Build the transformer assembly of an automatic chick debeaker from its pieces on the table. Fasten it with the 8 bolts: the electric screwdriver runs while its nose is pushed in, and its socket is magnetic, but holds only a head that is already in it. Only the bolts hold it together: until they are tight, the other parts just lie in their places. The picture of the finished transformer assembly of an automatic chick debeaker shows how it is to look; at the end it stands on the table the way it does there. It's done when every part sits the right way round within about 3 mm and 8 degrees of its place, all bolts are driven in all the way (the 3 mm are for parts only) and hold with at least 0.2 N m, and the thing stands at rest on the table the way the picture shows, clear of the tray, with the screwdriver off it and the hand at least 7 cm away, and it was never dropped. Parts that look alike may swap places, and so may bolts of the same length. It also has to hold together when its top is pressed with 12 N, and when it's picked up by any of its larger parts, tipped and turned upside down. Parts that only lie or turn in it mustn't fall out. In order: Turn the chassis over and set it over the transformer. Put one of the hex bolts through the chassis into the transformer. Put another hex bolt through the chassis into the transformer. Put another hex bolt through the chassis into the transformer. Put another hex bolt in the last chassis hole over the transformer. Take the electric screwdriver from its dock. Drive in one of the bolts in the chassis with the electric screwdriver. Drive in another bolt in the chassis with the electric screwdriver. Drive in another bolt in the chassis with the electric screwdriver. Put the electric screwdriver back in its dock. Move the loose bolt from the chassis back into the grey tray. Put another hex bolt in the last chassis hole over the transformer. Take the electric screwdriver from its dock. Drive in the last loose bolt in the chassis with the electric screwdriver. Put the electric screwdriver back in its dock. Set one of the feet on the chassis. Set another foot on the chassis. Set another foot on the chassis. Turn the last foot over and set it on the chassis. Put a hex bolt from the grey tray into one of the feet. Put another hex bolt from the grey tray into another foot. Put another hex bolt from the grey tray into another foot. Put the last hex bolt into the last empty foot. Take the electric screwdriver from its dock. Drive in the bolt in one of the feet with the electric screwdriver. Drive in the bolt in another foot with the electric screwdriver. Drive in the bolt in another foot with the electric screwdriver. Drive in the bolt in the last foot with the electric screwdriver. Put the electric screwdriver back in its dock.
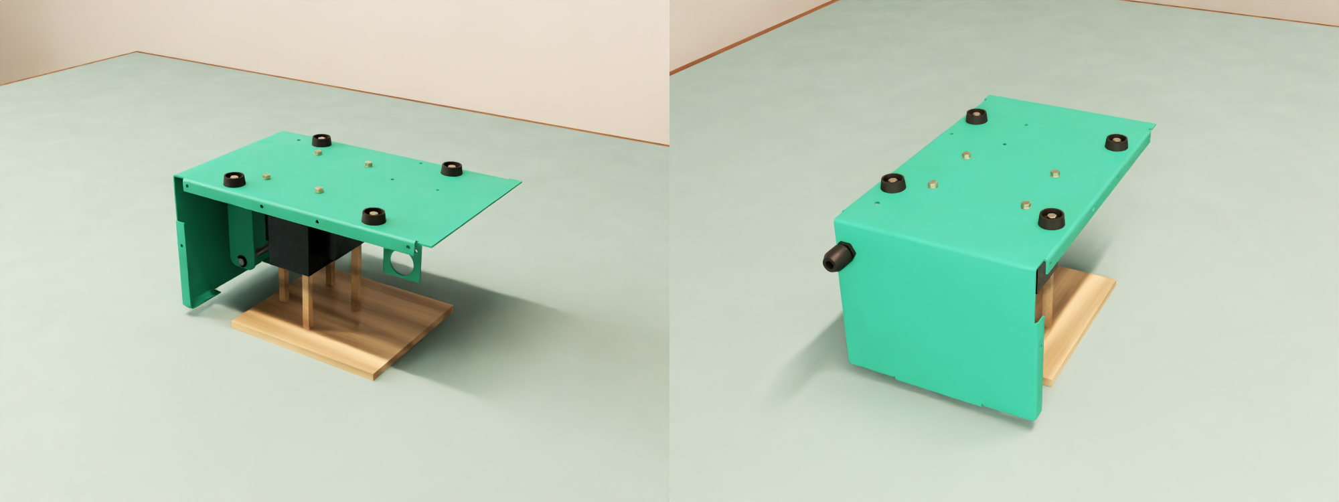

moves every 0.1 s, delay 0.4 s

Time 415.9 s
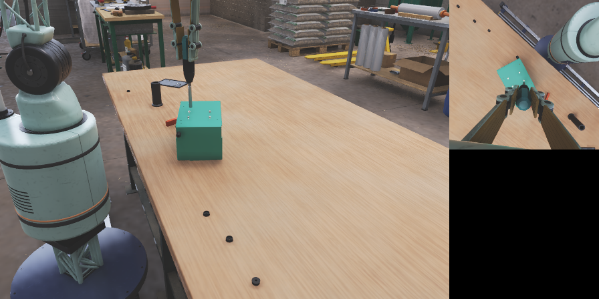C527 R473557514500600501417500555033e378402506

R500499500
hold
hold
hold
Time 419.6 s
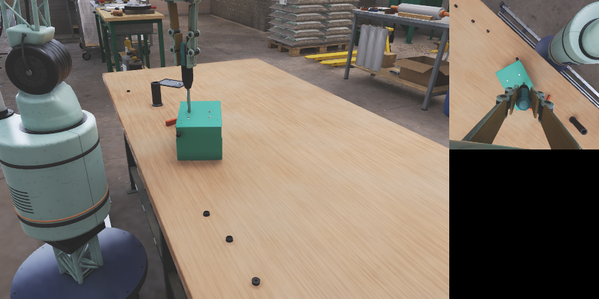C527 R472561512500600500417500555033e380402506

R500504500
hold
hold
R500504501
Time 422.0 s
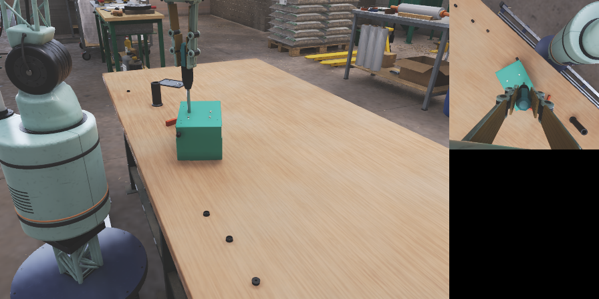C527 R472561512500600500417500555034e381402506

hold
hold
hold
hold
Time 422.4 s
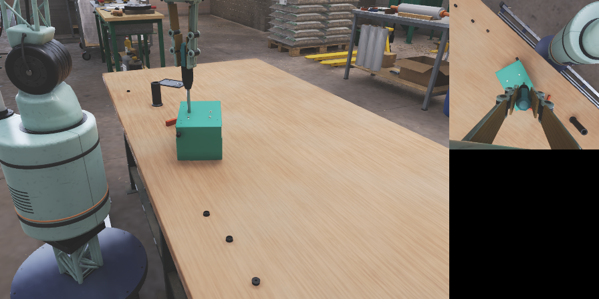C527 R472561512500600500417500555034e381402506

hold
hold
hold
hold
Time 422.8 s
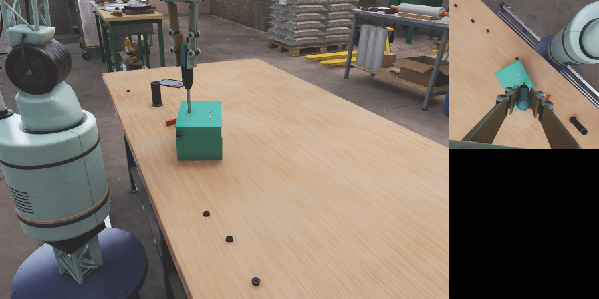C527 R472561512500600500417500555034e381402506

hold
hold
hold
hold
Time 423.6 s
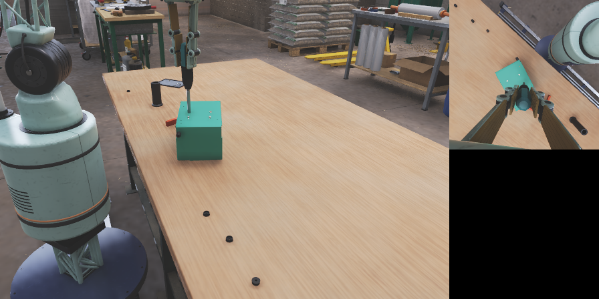C527 R472561512500600500417500555034e381402506

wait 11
R500500500
R500494500
R500487497
R502482490
R503481483
R506488477
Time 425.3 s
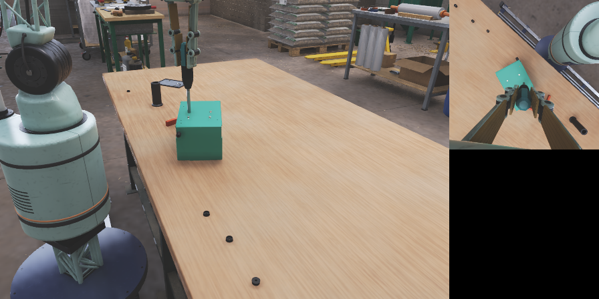C527 R472560512500600500417500555034e380402506

R505498479
R503506487
R501508495
hold
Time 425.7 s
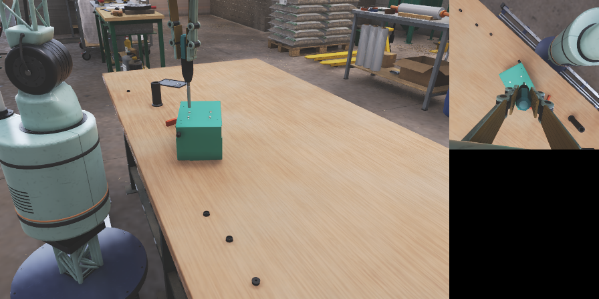C527 R473554508500600501417500555034e376401506

hold
hold
hold
hold
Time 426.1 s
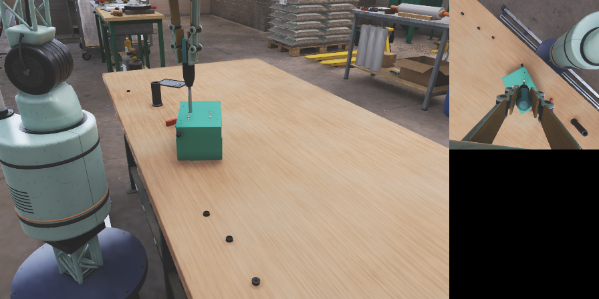C527 R474556503500600500417500555034e379402505

hold
hold
hold
hold
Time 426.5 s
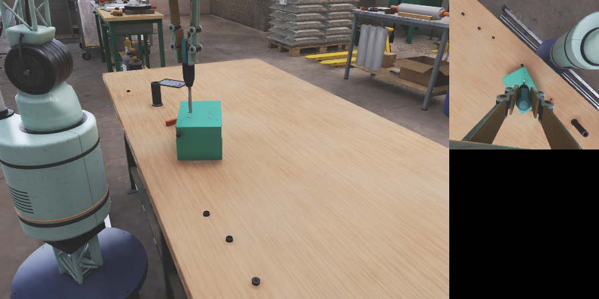C527 R474556503500600500417500555034e379402505

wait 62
R500499501
R500500502498500501500
R501500503496500502500
R502501504495500503500
R502502504496500503500
R502503504497500502500
R501502503498500501500
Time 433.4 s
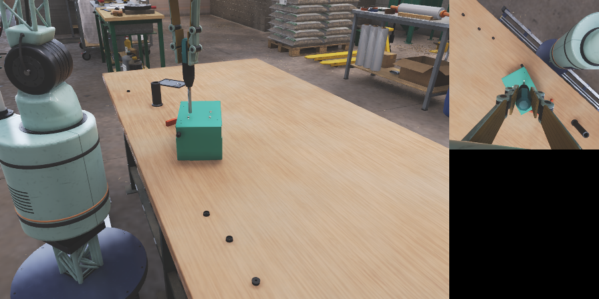C527 R474556503499600498417500555034e379402505

hold
R500499500500500500500
hold
hold
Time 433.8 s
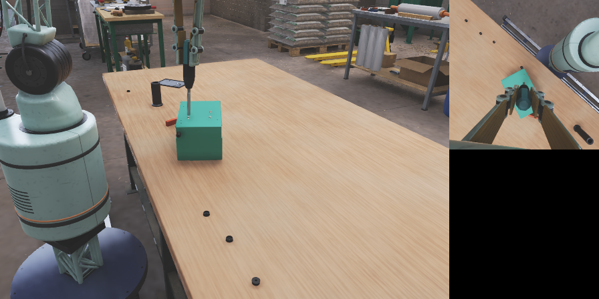C527 R475558505495600492417501555034e384402506

hold
hold
hold
hold
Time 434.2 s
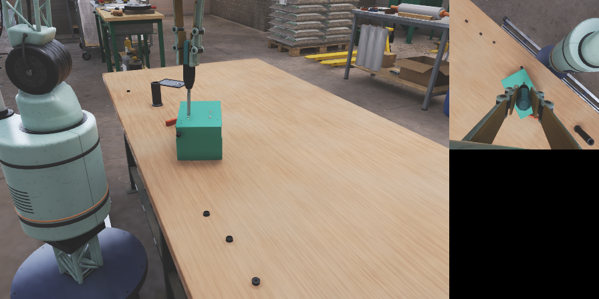C527 R475558505495599491417501556034e385402507

hold
hold
hold
hold
hold
R500499500500501500500
R500499499500504500500
R500499499500505500500
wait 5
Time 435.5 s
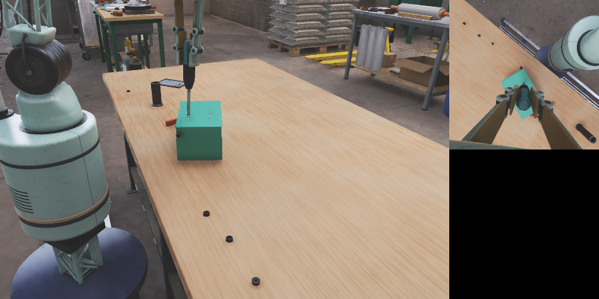C527 R475558505495600492420501560034e385402507

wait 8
R500501500
hold
R500501500
hold
hold
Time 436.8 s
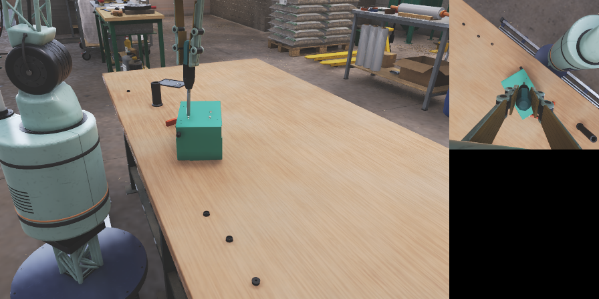C527 R475558505495599491420501559034e385402507

hold
R500499500
R500501500
R500504500
R500505499
R499505499
hold
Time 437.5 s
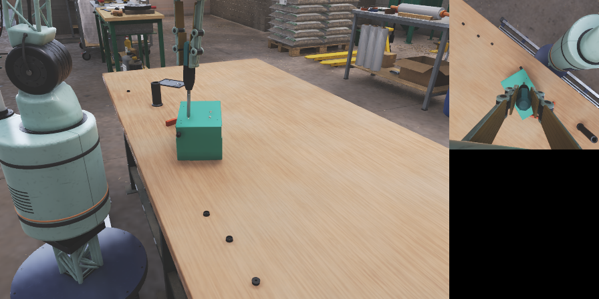C527 R475559505495599491420501559034e386402507

R500503500
R500503500
R500504499
R498504496502500499500
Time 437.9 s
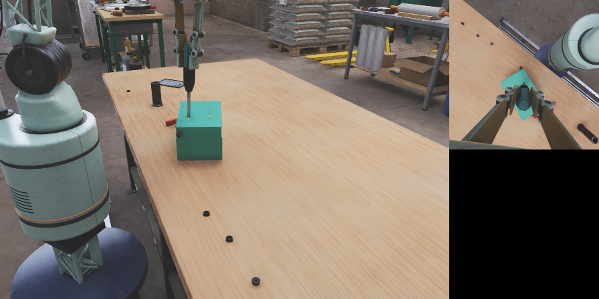C527 R475560504495600492420501559034e387402507

R496503494504500498500
R495503493504500497500
R495503494504501497500
R495503494503501498500
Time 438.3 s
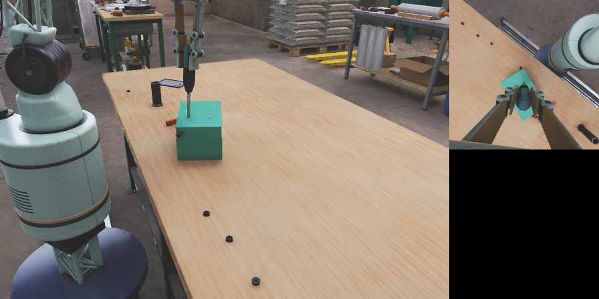C527 R475560504495600492420501559034e387402506

R497503494503500499500
hold
R499504499
hold
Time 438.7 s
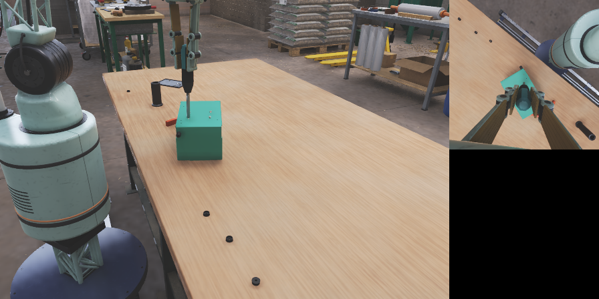C527 R473560501499600499420500560034e381402505

R498504500499500500500
hold
hold
hold
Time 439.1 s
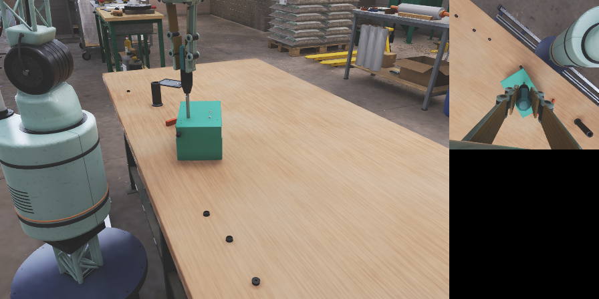C527 R473561500500600501420500560034e381402505

R500504499
hold
hold
hold
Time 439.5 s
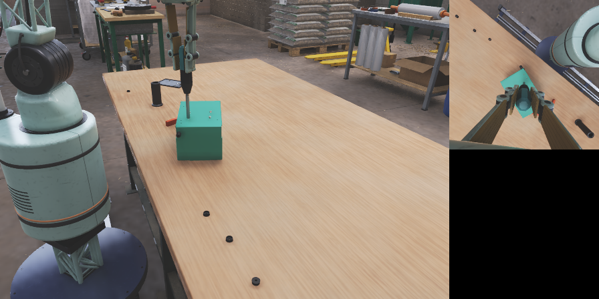C527 R472561500501600501420500560034e380402505

R499504499
hold
R499504499
hold
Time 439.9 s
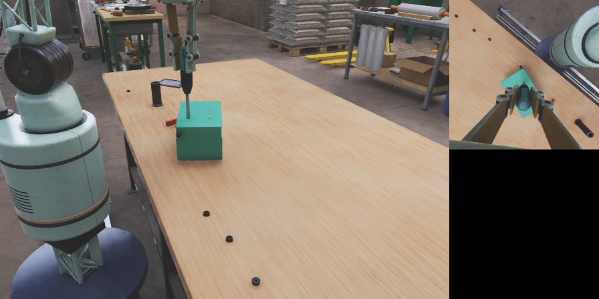C527 R472561500501600501420500560034e381402505

R499504500
hold
hold
R499505499
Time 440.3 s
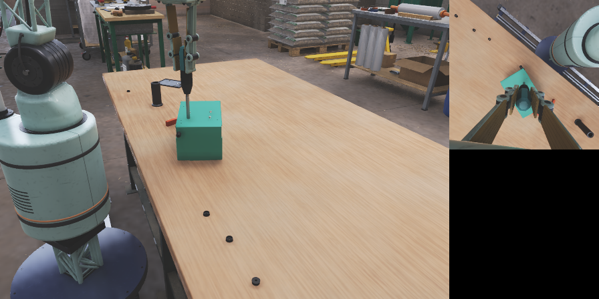C527 R472561500501600501420500560034e380402505

hold
hold
hold
hold
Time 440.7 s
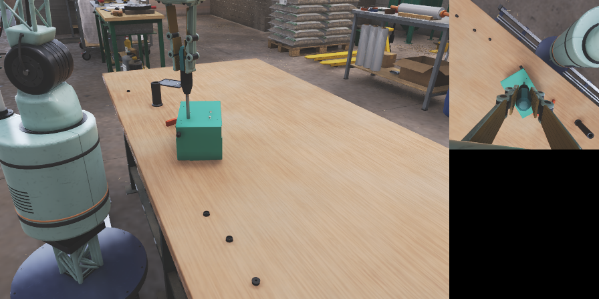C527 R472561500501600501420500559034e380402505

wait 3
R500501499
R500495499
R503487500
R508480501
R520477503
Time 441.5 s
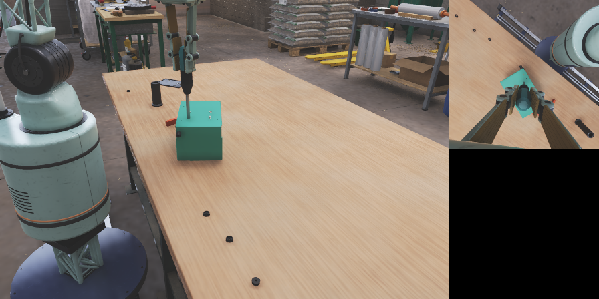C527 R472561500501600501420500560034e380402505

R533481506
R539492506
R535502506
R524509504
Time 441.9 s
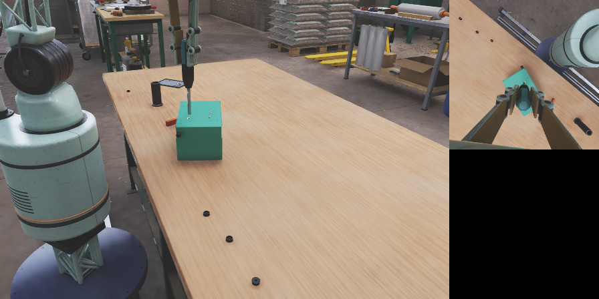C527 R475555501500600500420500560034e379402505

R511512502
R502510500
hold
hold
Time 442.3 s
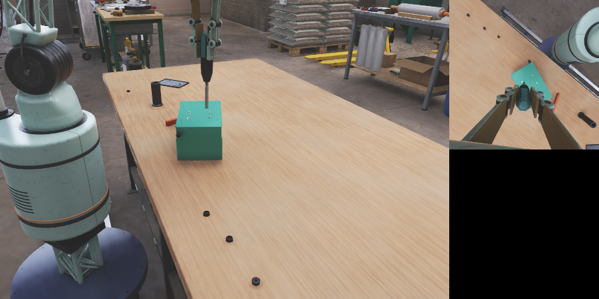C527 R489553503498600500420499560034e390403505

hold
hold
hold
hold
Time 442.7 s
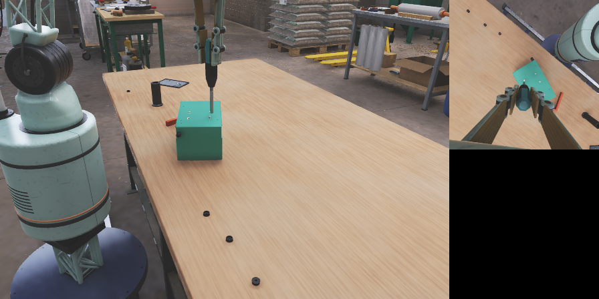C527 R490556503500600500420500560034e394403505

hold
hold
hold
hold
hold
hold
hold
hold
hold
hold
hold
hold
hold
hold
hold
hold
R500499500
hold
hold
hold
R500499500
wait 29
R499499499
R498500497
R497501496
R496502495
R496502496
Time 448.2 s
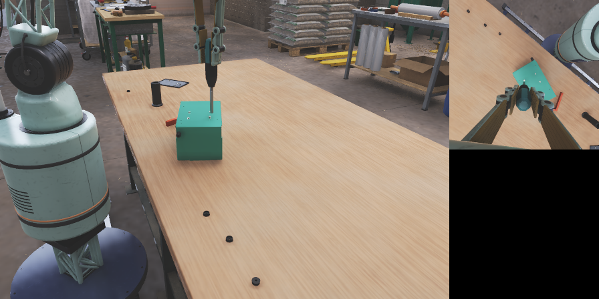C527 R490557503500600500420500560034e394403505

hold
hold
hold
hold
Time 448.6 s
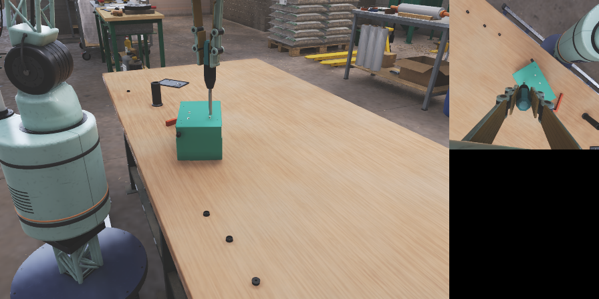C527 R489558501500600501420500560034e394403505

hold
hold
hold
hold
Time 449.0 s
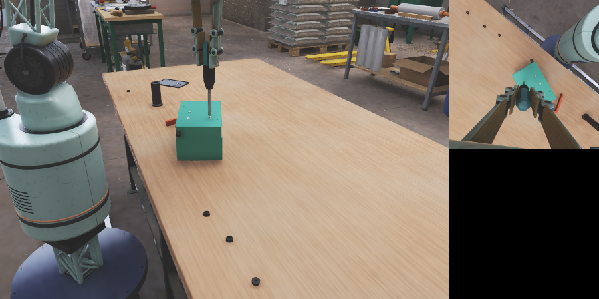C527 R489558501500600500420500560034e393403505

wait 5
R500500500
R500502500
R500504500
R500505500
R500505500
R500505500
hold
hold
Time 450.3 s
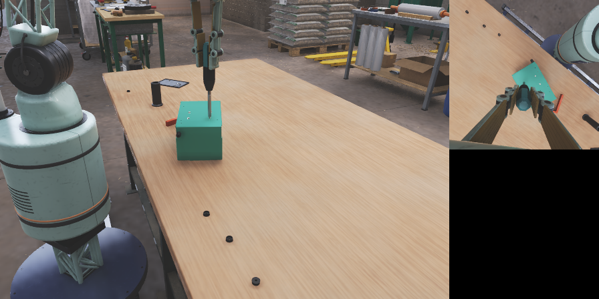C527 R489559501500600500420500560034e395403504

R500503500
hold
R500504500
hold
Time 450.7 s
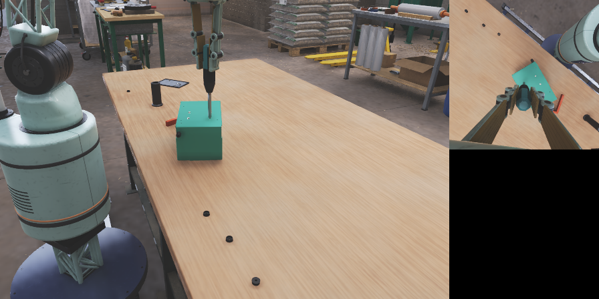C527 R489560501500600500420500560034e395404504

R500504500
hold
R500504500
hold
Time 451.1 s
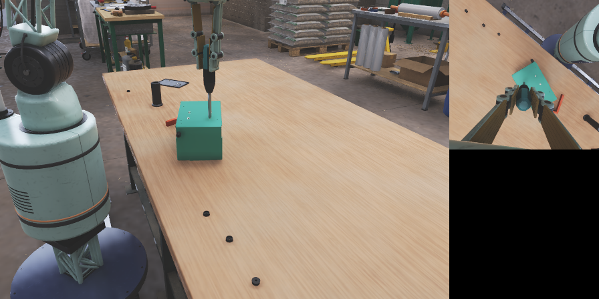C527 R489560501500600500420500560034e395404504

R500504500
hold
R500504500
hold
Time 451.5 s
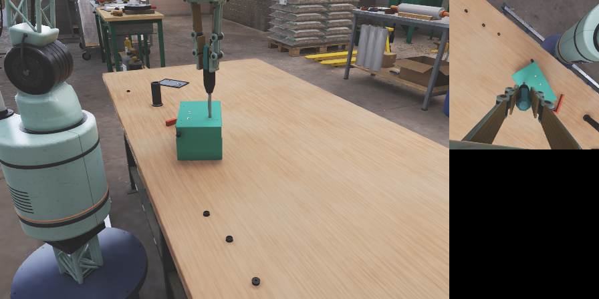C527 R489561501500600500420500560034e396404504

R500505500
hold
R500504500
hold
